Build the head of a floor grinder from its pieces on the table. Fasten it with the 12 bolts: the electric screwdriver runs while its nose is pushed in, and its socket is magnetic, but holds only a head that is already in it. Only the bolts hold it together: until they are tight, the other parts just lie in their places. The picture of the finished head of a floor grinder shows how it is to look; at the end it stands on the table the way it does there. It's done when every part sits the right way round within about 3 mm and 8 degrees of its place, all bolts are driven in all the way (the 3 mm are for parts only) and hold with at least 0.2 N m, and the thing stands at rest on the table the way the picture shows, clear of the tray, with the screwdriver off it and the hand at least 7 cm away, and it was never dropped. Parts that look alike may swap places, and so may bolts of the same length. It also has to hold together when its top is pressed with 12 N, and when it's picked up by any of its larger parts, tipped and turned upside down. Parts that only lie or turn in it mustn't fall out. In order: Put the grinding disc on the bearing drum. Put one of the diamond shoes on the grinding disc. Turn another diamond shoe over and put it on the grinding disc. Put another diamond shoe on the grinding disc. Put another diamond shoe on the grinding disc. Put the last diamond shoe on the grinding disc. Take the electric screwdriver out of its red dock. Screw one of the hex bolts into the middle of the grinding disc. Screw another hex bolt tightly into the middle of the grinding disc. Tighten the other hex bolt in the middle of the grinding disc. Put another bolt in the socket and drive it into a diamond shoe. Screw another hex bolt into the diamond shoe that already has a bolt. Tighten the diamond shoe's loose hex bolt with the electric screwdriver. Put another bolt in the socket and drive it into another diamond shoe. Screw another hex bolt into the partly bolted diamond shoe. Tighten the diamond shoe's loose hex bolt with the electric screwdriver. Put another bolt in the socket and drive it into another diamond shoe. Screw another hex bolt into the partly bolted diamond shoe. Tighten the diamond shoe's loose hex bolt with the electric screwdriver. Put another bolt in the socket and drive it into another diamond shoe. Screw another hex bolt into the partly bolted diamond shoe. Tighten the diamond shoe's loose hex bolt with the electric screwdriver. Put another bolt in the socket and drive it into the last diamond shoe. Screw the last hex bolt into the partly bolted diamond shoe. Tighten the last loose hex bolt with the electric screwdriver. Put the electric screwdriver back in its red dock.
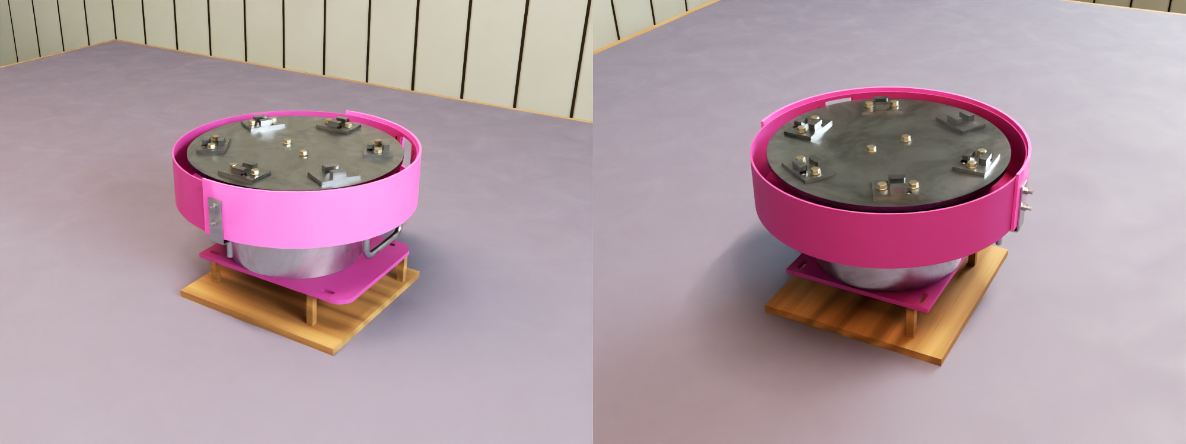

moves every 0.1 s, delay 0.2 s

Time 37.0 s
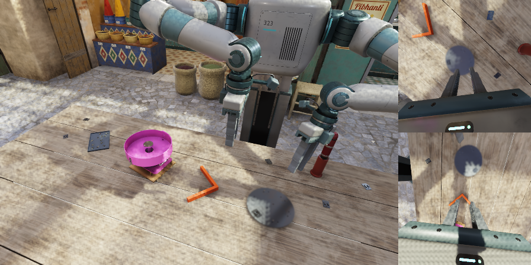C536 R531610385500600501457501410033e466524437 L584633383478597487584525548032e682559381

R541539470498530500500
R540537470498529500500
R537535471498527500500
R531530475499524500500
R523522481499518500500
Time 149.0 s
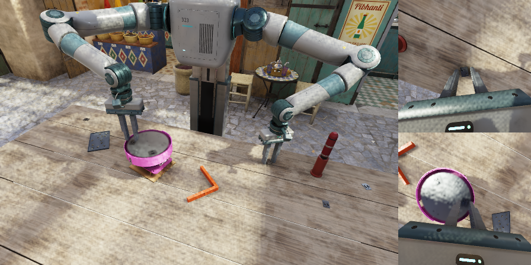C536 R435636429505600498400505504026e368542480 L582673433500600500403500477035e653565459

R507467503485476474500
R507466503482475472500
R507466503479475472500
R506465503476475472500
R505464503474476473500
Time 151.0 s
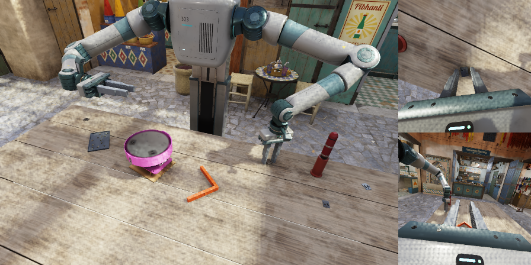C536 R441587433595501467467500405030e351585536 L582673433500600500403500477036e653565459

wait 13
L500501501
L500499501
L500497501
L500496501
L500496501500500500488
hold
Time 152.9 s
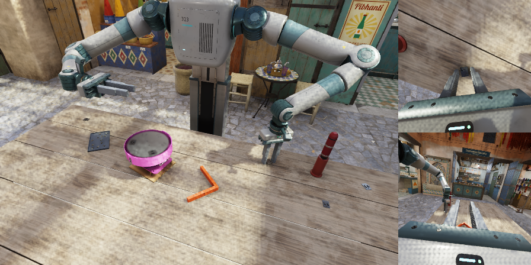C536 R441586433595500467467500405030e351585536 L582672433500600500403500477036e653565459

hold
hold
L500499501500500500476
hold
hold
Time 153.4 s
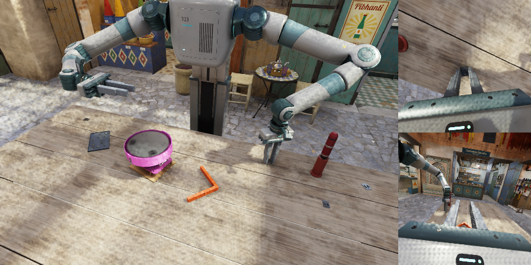C536 R441586433595500467467500405030e351585536 L582672433500600500403500477024e653565459

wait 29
L500496501
L499492501
L497484501500501501500
L493478500501503503500
L484471499502509507500
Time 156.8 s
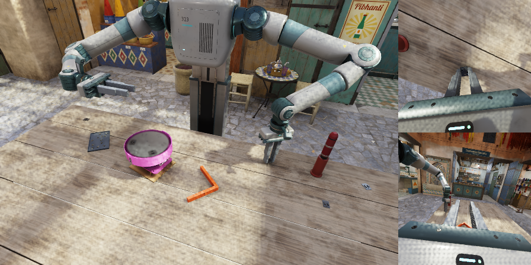C536 R441586433595500467467500405030e351585536 L582670434500600500403500477021e653564459

L473466497503515511500
L460463495502523516500
L450462495502528521500
L444461494501531524500
L441459493499532527500
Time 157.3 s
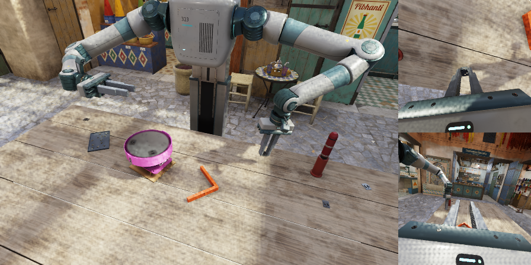C536 R441586433595500467467500405030e351585536 L570657432484599505401484500021e654559459

L441458493497531528500
L441457492495531529500
L442457493493530529500
L442457492491529530500
R501499501 L442457493488527530500
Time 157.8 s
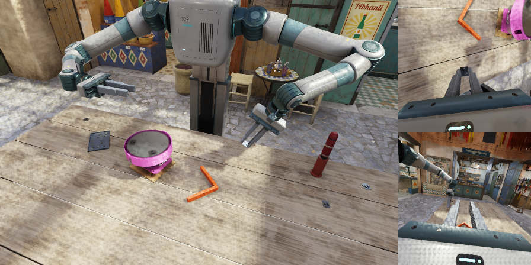C536 R441586433595500467467500405030e351585536 L548642430456588516420453538021e652560456

R503499500 L442457493487525531500e486515482
R509499498e500501492 L442457493485524531500
R515499496 L443457492484522532500
R523499493 L443456492482520533500
R530499491 L444455492481518533500
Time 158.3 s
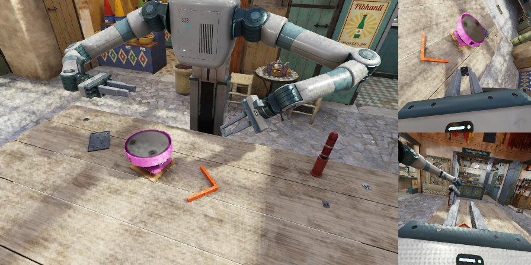C536 R443586432595500467467500405030e351586534 L522622427428564526471437572021e646567448

R535500490 L444454492479516533500
R536499489 L445453492478515534500
R535499489 L445454492478512534500
R533499490 L445454492477510534500
R527499493 L446456493477507533500
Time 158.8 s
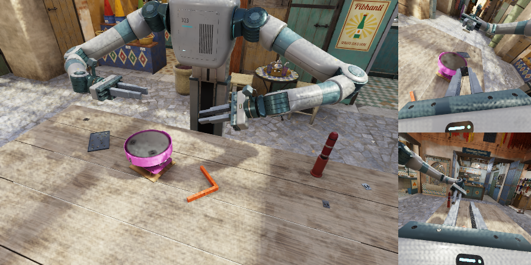C536 R455587428595500468468500405030e354588527 L501606424412536532513454588021e637578443

R520499495 L448458494478505531500
L451465498482503526500
R505499500 L455473501486501520500
L461483505492500513500
L466491508
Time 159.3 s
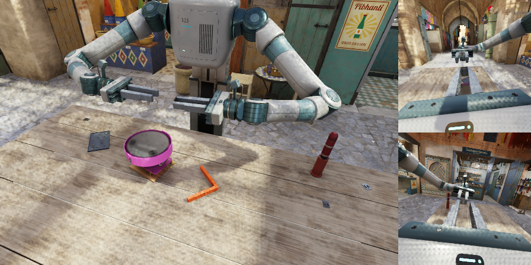C536 R464587425595500467467500405030e357590520 L478589421406504534534494594021e615600437

L475496508498500503500
L482498507499500501500
hold
hold
hold
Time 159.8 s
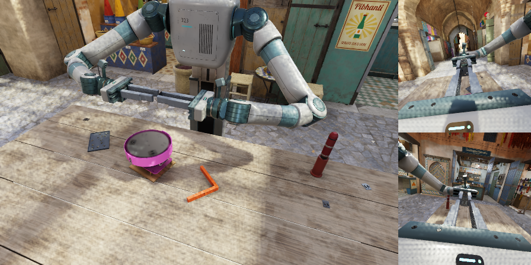C536 R464586425595500467467500405030e357590520 L468587424406499534534500594021e607605435

L500499501
hold
L500499501
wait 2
R501499501
R502499500
R503499500
R504499499
R504499500e502498495
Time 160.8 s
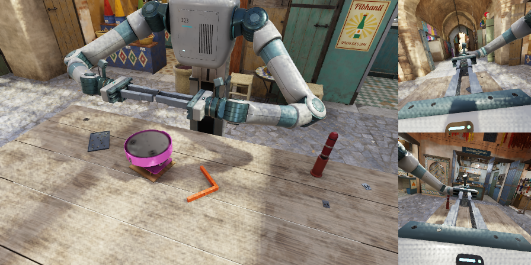C536 R465586424595500467467500405030e357590519 L467587424406499534534500594021e606605435

R505499500
R505499500
R505500500
R505500499
R505500499
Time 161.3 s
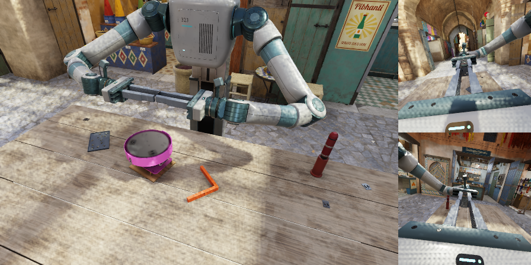C536 R466586424595500467467500405030e357590518 L467586424406499534534500594021e606605435

R505499499
R500499502
hold
hold
hold
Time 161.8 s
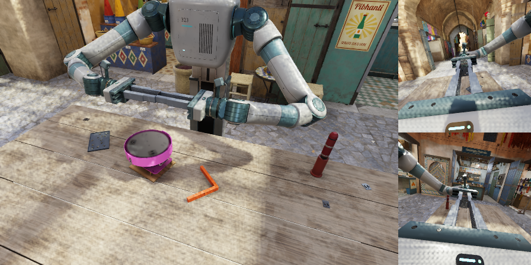C536 R467587423594500467467500406030e358590517 L467587424406499534534500594021e607605435

hold
hold
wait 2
R501499501500500500470
hold
R501499501
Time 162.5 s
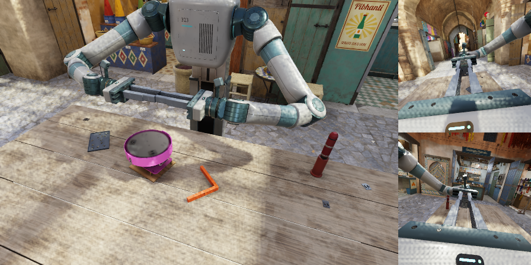C536 R467587424595500467467500405031e358590518 L467587424406499534534500594021e606605435

hold
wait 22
L500499502500500500506
hold
L501499501500500500514
L504499500500500500509
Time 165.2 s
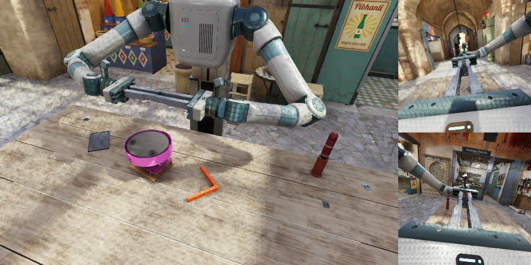C536 R467587424595500468468500405016e358590517 L467586424406499534534500594021e607605435

L510499498
L518499495500500500505
R500499501 L526497493
R498499502 L531494491
R495501502501500501500 L533492491501500497500
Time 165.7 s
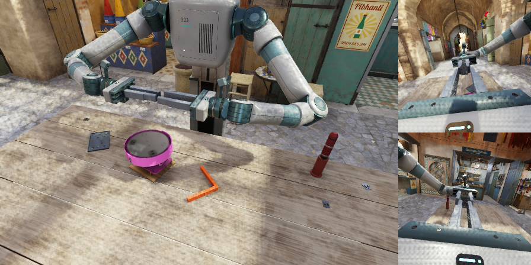C536 R467587424595500467467500405016e358590517 L472586422406499534534500594035e610604437

R491506503502500504500 L535495493503500493500
R487513502505500510500 L539502494506500488500
R484522500510500518500 L547513495509499483500
R482531498514500526500 L555522494511498479500
R480539496517501532500e488437477 L561529493513497477500
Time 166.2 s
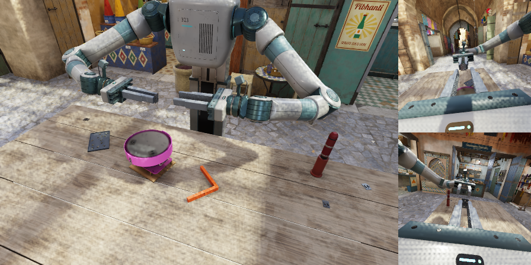C536 R464589424594507467467502406016e356587519 L485586419406506534533493594035e619598438

R478544495518503537500 L563532493513496476500
R475546494519504539500 L564534492513495475500
R473546493519505540500 L565534492512494474500
R471545493519506540500 L566534491512492474500
R470543493518506541500 L566534492512491475500
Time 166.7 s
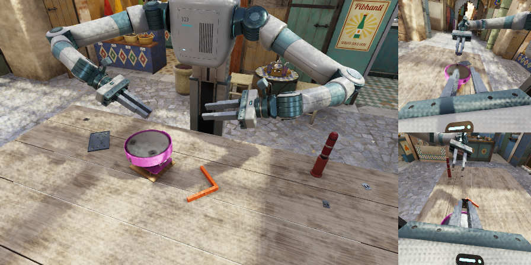C536 R455608422576560475462510408016e352558506 L512599415411534532519465592035e639577445

R469541494517507541500 L566534493511490475500
R469540495516507541500 L566533493510489475500
R470539496515507539500 L566533492510488475500
R473536496513507536500 L566532492509487475500
R479532497511505530500 L566532492509487475500
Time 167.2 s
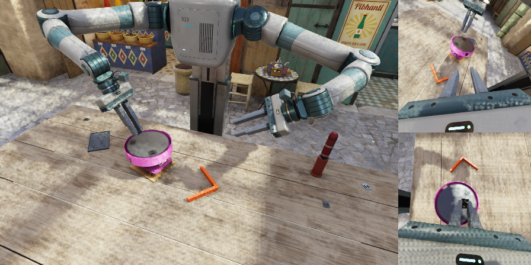C536 R442626419530595490448507415016e364541485 L539614410424559527491449586035e650564453

R486527499508504522500 L566531492508486476500
R492520501504502513500 L566532492507485476500
R496514502502501506500 L566532492505484476500
L567531492504483476500
L567530492504482477500
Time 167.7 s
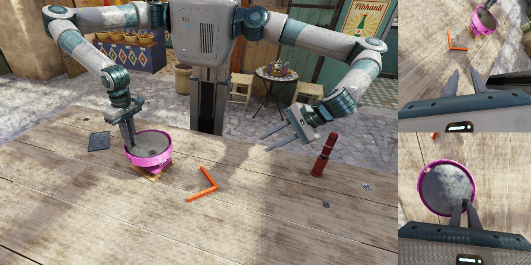C536 R437636418501600500443501418016e376538472 L564626406441578521460448576035e654557458

L567530492503481477500
L568530492502481478500
L568529492501481478500
L569529492500480478500
L568529491499480479500
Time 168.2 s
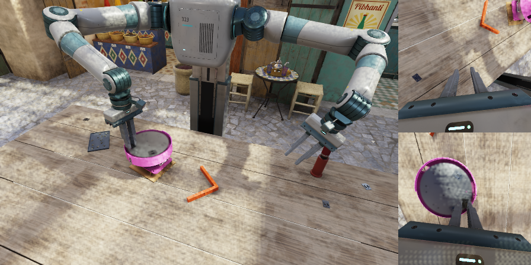C536 R436638418500600501443501418016e377539471 L591639402464592513428463559035e657551463

L566530491497481479500
L561534492497482481500
L553538494496484484500
L541540495497487488500
L529538497497491491500
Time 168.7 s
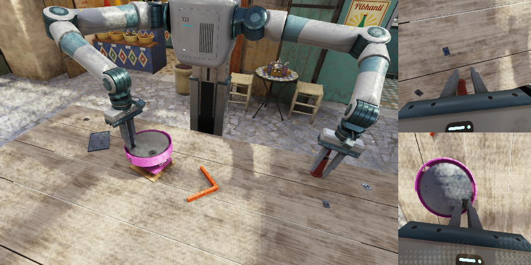C536 R436638418500600501443501418016e377539471 L620654397491599504406490534035e658550465

L516530498498495494500
L507520500
L503510501499499498500
hold
hold
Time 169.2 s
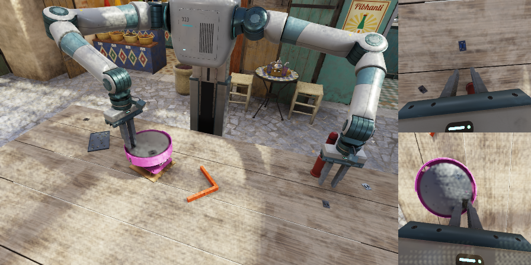C536 R436638418500600501443501418016e377539471 L628666396498600501403498526035e657555464

hold
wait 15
R501500500
R504500498
R508501495
R511501493
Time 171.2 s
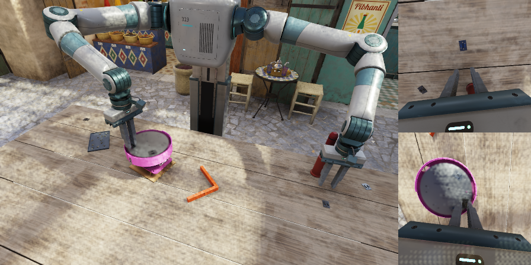C536 R436638418500600501443501418016e377539471 L628667396499600500403499526035e657555464

R512502493e514500489
R511502493 Le499501497
R507503496
R504503498499499500500
R501505500
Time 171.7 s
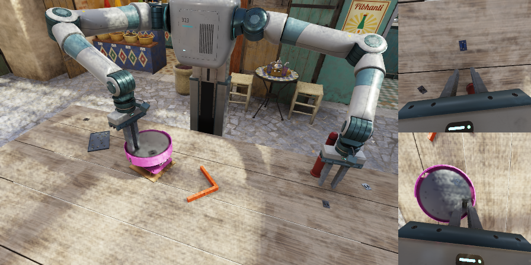C536 R441639415500600501443501418016e381540468 L628667396499600501403499526035e657556464

hold
R499502501500500500500
hold
hold
hold
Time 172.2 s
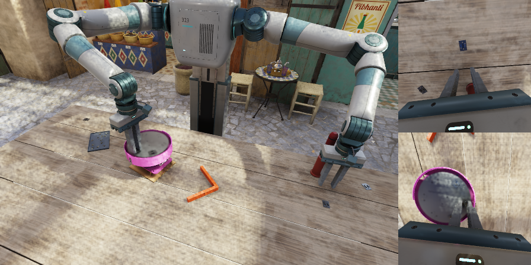C536 R442640414500600500443500418016e382540467 L628667396499600500403499526035e657555464

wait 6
R500500501
R500501501
R500502501
hold
R499502501
hold
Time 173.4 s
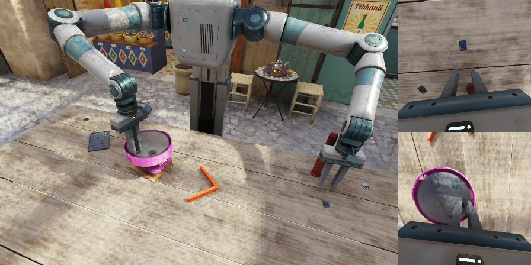C536 R442641414500600500443500418016e382541466 L628667396499600500403499526035e657555464

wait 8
R499500500
hold
R500500500
R500500501
R500500502
hold
R499500502
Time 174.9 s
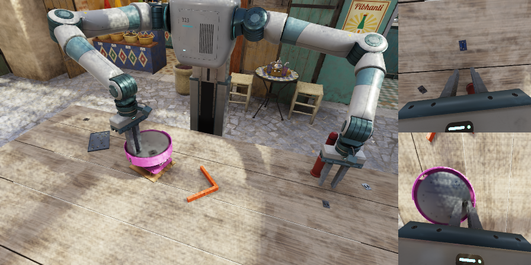C536 R442641414500600501443501418016e382541466 L628667396499600500403499526035e657555464

R498500502
R498500501
hold
R499500500
hold
hold
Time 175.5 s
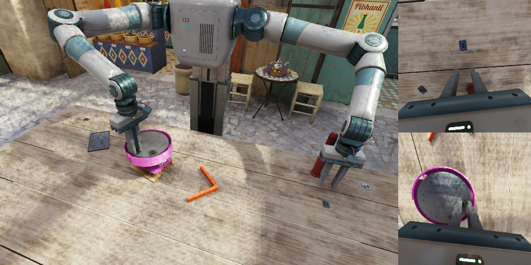C536 R441641414500600501443501418016e382541466 L629667396499600500403499526035e657555464

R500500501
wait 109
L499499499
L497499494
R499500501500500500505 L495500487
L492501477
